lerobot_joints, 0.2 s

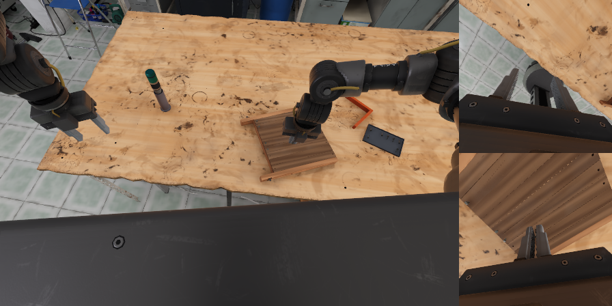R joints 78 37 -107 109 -70 -23 -6, 457 -262 91, 9 -4 -99, -23 -97 2, 6. L joints 104 55 -106 126 -82 4 -4, 419 350 269, 0 0 -100, 26 -96 -1, 60. Torso joints 811. Base. Camera 112 -5 725, 44 -3 -90, -6 -100 0
{"right_j1.pos": 77.7, "right_j2.pos": 36.8, "right_j3.pos": -107.2, "right_j4.pos": 108.9, "right_j5.pos": -70.4, "right_j6.pos": -23.1, "right_j7.pos": -6.2, "right_grip.pos": 5, "left_j1.pos": 104.0, "left_j2.pos": 55.0, "left_j3.pos": -106.0, "left_j4.pos": 126.2, "left_j5.pos": -81.9, "left_j6.pos": 3.6, "left_j7.pos": -4.4, "left_grip.pos": 54, "t1.pos": 810.9, "forward.pos": 0.0, "left.pos": 0.0, "turn_left.pos": 0.0}

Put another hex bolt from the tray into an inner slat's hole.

{"right_j1.pos": 76.8, "right_j2.pos": 31.1, "right_j3.pos": -107.2, "right_j4.pos": 109.0, "right_j5.pos": -71.1, "right_j6.pos": -19.4, "right_j7.pos": -2.4, "right_grip.pos": 0, "left_j1.pos": 104.1, "left_j2.pos": 55.0, "left_j3.pos": -105.9, "left_j4.pos": 126.4, "left_j5.pos": -82.0, "left_j6.pos": 3.8, "left_j7.pos": -4.3, "left_grip.pos": 54, "t1.pos": 809.8, "forward.pos": 0.0, "left.pos": 0.0, "turn_left.pos": 0.0}
